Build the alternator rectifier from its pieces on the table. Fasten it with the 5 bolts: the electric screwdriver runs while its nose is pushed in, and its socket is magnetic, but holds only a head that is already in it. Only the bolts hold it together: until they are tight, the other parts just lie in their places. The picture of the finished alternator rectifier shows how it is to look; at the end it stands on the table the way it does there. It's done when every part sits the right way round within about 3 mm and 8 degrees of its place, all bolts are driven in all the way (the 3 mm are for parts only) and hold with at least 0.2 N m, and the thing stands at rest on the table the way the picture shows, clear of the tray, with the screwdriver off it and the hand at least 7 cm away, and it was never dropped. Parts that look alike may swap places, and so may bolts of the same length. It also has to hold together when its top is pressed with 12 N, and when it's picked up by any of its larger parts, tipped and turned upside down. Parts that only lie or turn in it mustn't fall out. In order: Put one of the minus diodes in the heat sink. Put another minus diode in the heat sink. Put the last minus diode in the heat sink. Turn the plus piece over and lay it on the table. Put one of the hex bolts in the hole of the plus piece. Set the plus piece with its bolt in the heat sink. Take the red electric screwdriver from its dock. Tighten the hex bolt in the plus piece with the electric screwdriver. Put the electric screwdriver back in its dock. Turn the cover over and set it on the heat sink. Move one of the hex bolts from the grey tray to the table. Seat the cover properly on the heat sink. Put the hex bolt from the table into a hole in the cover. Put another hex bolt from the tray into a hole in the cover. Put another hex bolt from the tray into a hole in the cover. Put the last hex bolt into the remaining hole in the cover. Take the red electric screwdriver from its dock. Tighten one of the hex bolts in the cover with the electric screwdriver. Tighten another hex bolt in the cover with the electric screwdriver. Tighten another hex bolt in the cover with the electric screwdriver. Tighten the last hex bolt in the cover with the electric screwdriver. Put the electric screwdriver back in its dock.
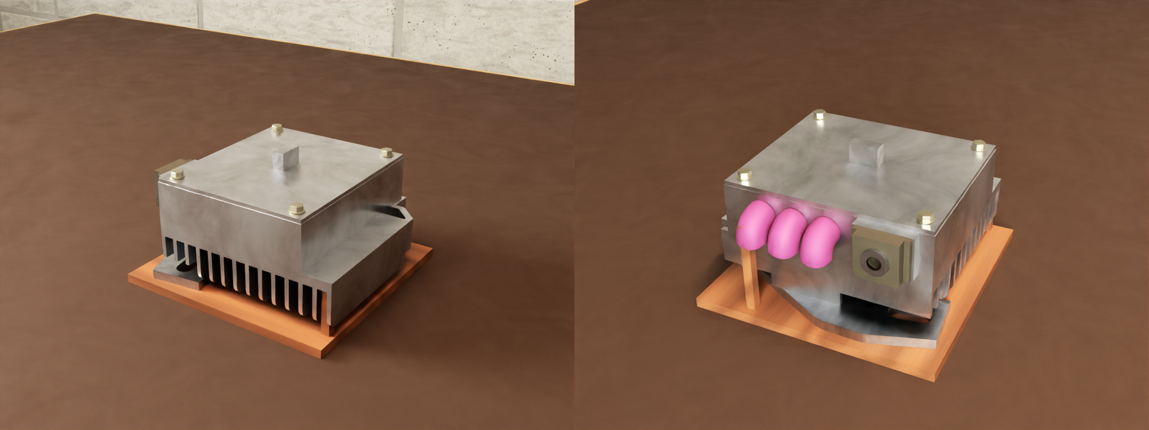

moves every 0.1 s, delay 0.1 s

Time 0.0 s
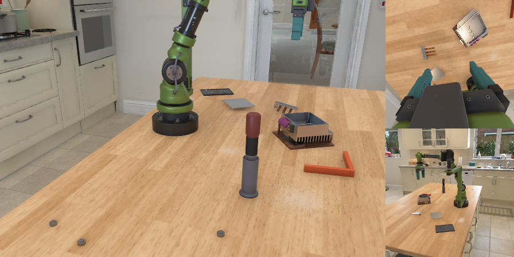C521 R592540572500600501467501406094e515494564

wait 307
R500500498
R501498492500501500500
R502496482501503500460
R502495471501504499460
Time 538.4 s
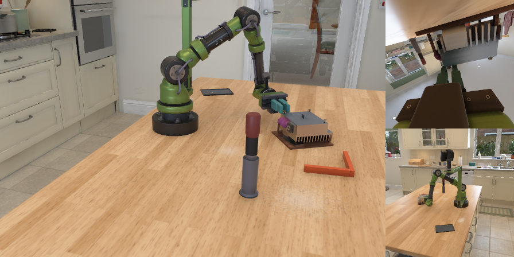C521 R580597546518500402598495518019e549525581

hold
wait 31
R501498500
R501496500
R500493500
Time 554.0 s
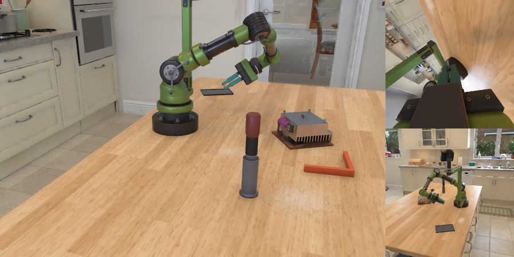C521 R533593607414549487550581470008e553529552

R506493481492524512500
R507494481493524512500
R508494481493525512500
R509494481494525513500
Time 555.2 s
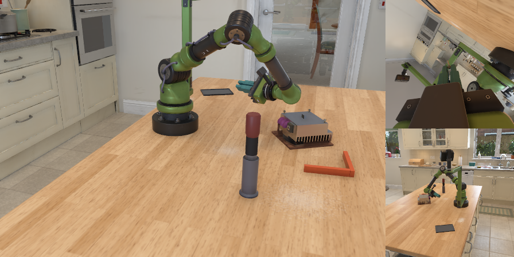C521 R545585582436506577446568450008e533525517

R517498479499526513500
R517499479500526512500
R518499479501526512500
R520499478501526512500
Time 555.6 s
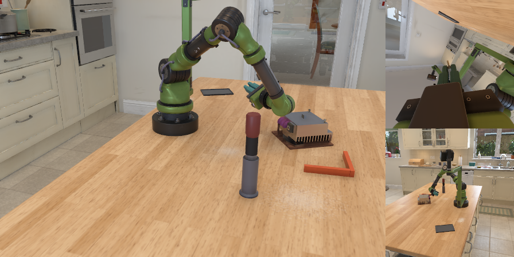C521 R553584573471498596419554476008e524523511

R521499476502526512500
R521500475502527511500
R520501475502527510500
R520502474503526510500
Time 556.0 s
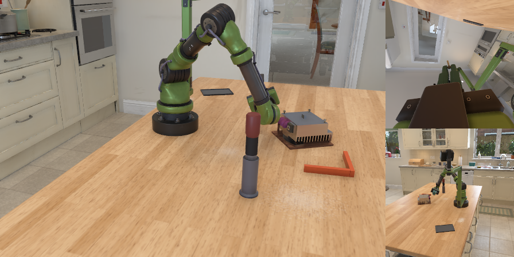C521 R562584563511493599408538513008e517520509

R520501474504526510500e487495497
R520501474504526509500
R520501473504525508500
R520501471504525507500
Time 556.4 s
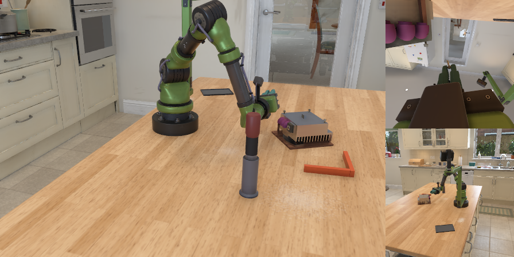C521 R569585553545492589414525545008e512517508

R520501471505525506500
R519501471505526506500
R519502470505526506500
R519502468505526505500
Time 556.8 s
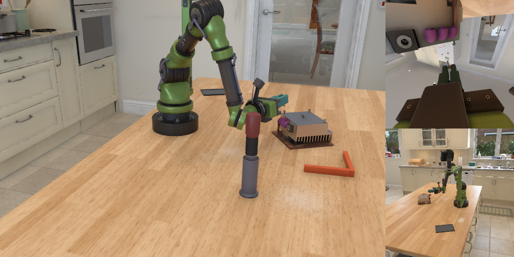C521 R579585538578493562439512579008e510515510

R517504469505524504500
R515508471504522504500
R512511477503518503500
R507513484502512502500
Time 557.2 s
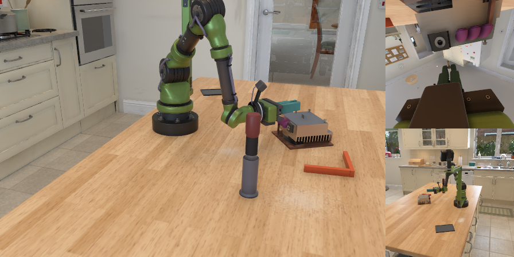C521 R585587526594495534466503594008e512514511

R504512492501506501500
R502510497501503500500
R500506500
hold
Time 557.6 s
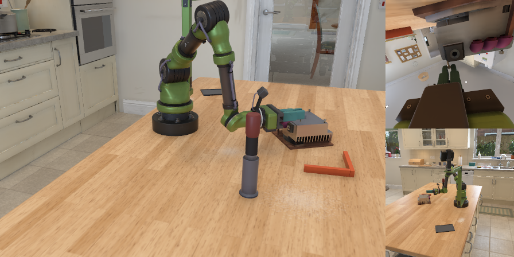C521 R588592520598497518482500598008e514518509

hold
R500500500
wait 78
R499501500
R497502500
R497502500
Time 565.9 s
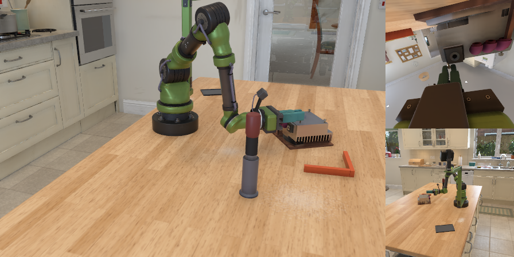C521 R588593521598497518482500598008e514519508

R498502501
R499501501
hold
hold
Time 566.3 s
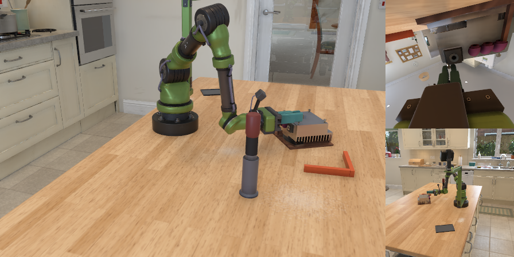C521 R587594521598497518482500598008e514520507

hold
hold
R499500500
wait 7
R500500499
hold
hold
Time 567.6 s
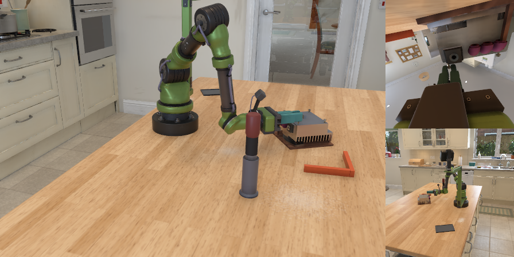C521 R586594521598497518482499598008e514519507

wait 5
R500501500
R500502500
R500502500
R499503500
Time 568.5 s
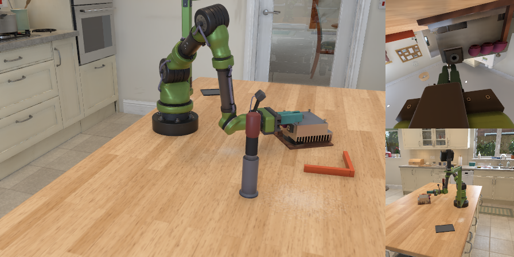C521 R586594520598496518482500598008e514520507

hold
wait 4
R500502500
R500501500
R500500500
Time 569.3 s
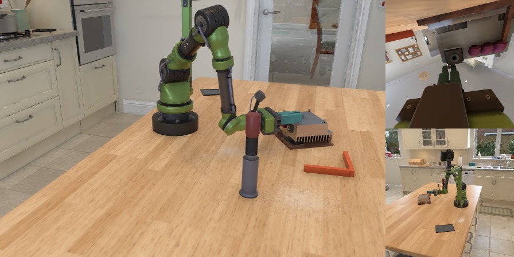C521 R586594520598496518482499598008e514520507

R500498500
hold
R501498500
hold
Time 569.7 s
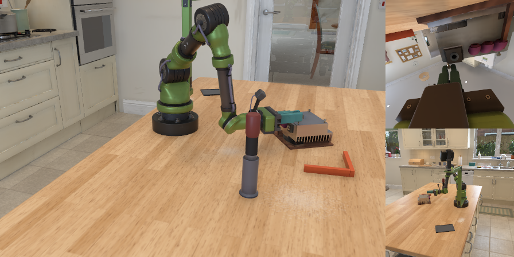C521 R586594520598497518482500598008e514519507

R500500500
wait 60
R500501500
hold
hold
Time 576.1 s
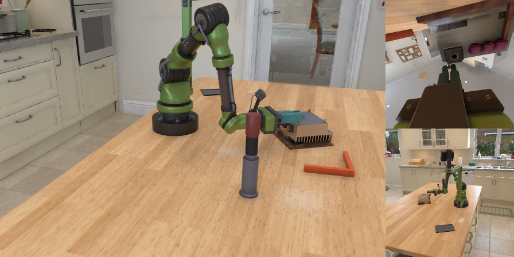C521 R586594520598497518482500598008e514519507

hold
hold
hold
hold
hold
hold
R500501500
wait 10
R501500501
hold
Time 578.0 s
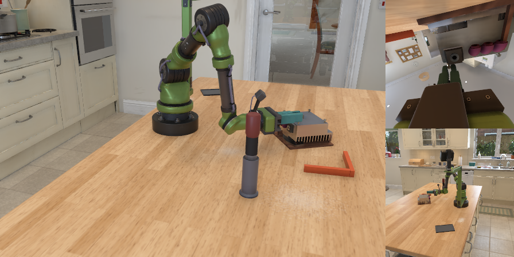C521 R586594520598497518482500598008e514520507

R500500500
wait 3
R500500501
hold
hold
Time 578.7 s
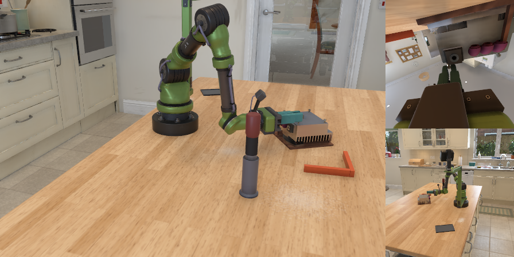C521 R587594521598497518482500598008e514520507

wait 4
R500501500
R500502500
R500503500
hold
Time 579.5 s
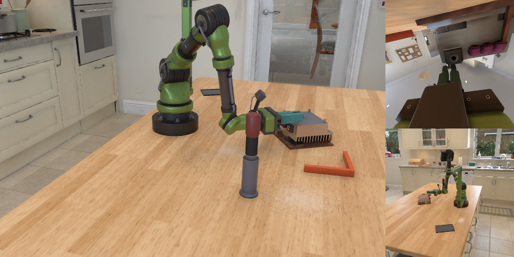C521 R587594521598496518482499598008e514520507

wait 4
R500502500
R500501500
R500500500
R500499500
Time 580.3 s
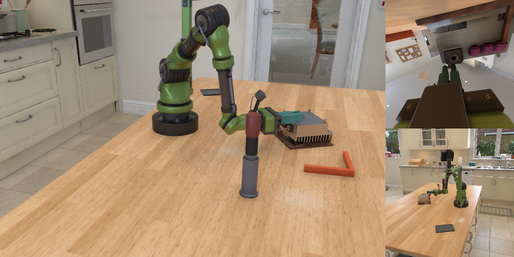C521 R587594521598496518482500598008e514520507

R499498500
hold
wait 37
R501501500
R501502499
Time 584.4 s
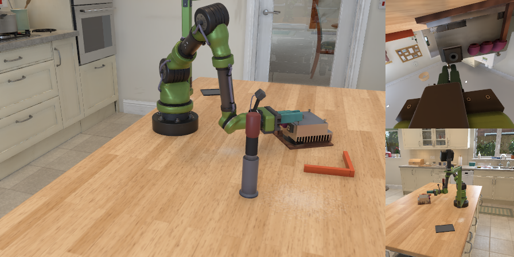C521 R586593521598497518482500598008e514519507

hold
R500501499
R500501499
hold
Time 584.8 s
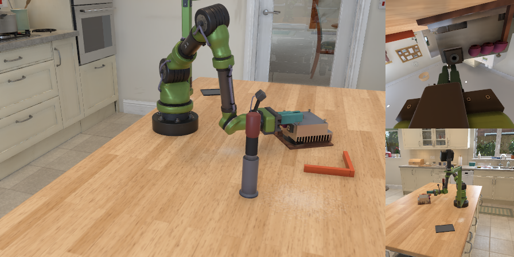C521 R587594521598497518482499598008e514520507

hold
hold
hold
hold
